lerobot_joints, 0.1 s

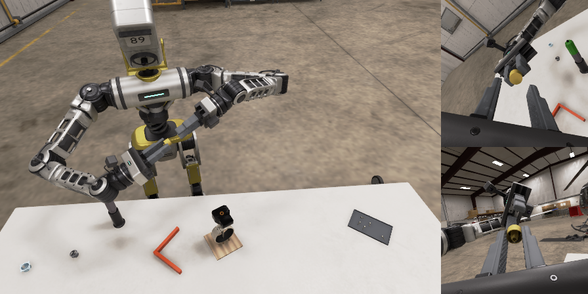R joints 64 39 -64 91 -2 58 -92, 430 -11 445, -25 91 33, 97 26 1, 21. L joints 93 59 -73 119 -58 39 -80, 416 47 469, 24 -91 -34, -57 16 -81, 37. Torso joints 448. Base. Camera 1045 -23 944, -72 22 -65, 31 95 -3
{"right_j1.pos": 63.5, "right_j2.pos": 38.6, "right_j3.pos": -64.2, "right_j4.pos": 91.0, "right_j5.pos": -2.1, "right_j6.pos": 57.8, "right_j7.pos": -92.5, "right_grip.pos": 19, "left_j1.pos": 92.8, "left_j2.pos": 59.1, "left_j3.pos": -72.9, "left_j4.pos": 118.8, "left_j5.pos": -58.4, "left_j6.pos": 39.1, "left_j7.pos": -80.3, "left_grip.pos": 34, "t1.pos": 448.1, "forward.pos": 0.0, "left.pos": 0.0, "turn_left.pos": 0.0}

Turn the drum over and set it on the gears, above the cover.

{"right_j1.pos": 63.5, "right_j2.pos": 38.6, "right_j3.pos": -64.2, "right_j4.pos": 91.0, "right_j5.pos": -2.1, "right_j6.pos": 57.8, "right_j7.pos": -92.5, "right_grip.pos": 0, "left_j1.pos": 92.8, "left_j2.pos": 57.2, "left_j3.pos": -74.2, "left_j4.pos": 118.8, "left_j5.pos": -61.0, "left_j6.pos": 37.4, "left_j7.pos": -78.5, "left_grip.pos": 30, "t1.pos": 448.1, "forward.pos": 0.0, "left.pos": 0.0, "turn_left.pos": 0.0}
